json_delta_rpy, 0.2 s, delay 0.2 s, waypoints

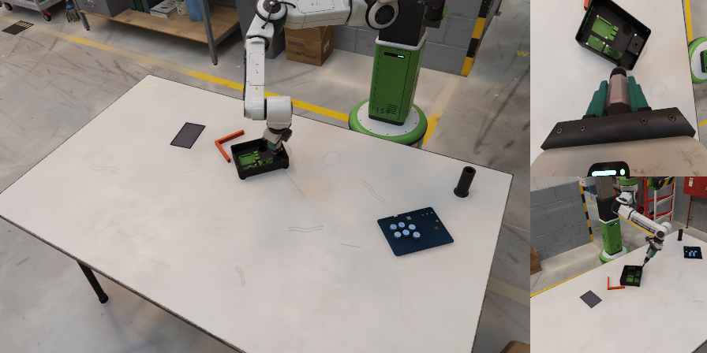R 777 -170 968, -31 -29 -91, -95 15 27, 33. Base. Camera 1657 374 1897, -57 -39 -73, -48 87 -9

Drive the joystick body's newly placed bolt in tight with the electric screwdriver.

{"arm": {"position": {"x": 1.2, "y": 1.6, "z": 9.8}, "grip": 0.00}, "base": {"forward": 0.0, "left": 0.4, "turn_left": 0.0}}
